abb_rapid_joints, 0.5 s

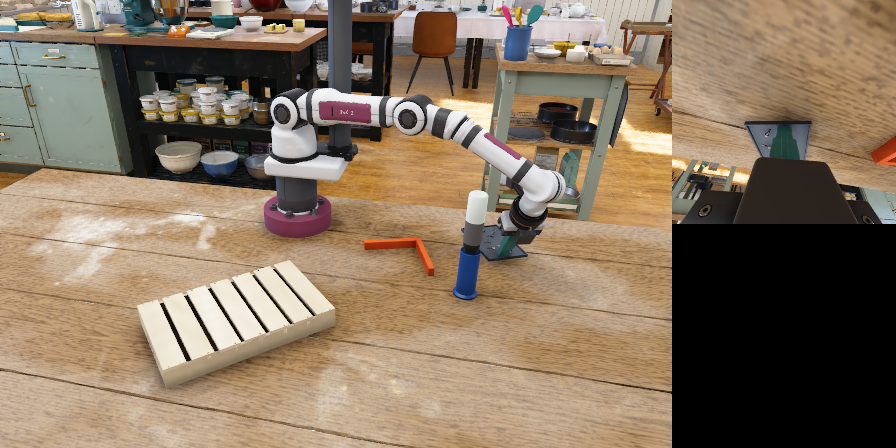R joints -72 78 38 -7 100 17, 63 500 778, -47 -14 -87, 29 -96 0, 0. Camera 1113 360 1376, -86 -20 -47, -23 97 0
MoveAbsJ [-71.7,78.0,37.6,-7.2,99.9,17.1], vmax, fine, tool0;
g_MoveTo 0.0;

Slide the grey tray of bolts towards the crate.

MoveAbsJ [-71.8,76.7,38.4,-9.1,96.2,19.4], vmax, fine, tool0;
